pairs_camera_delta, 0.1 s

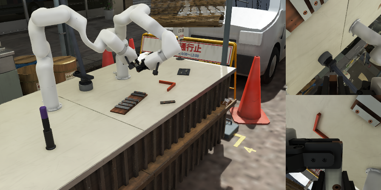R -52 -207 1724, 49 41 77, -84 45 29, 21. L -16 -171 1716, -85 46 27, -47 -40 -78, 10. Camera 757, -3 -91 -41

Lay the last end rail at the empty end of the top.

R: position x=+0 y=+0 z=+0 rotation rx=+0.0 ry=+0.1 rz=+0.0 grip=-21 | L: rotation rx=+0.0 ry=-0.1 rz=+0.0 grip=+14
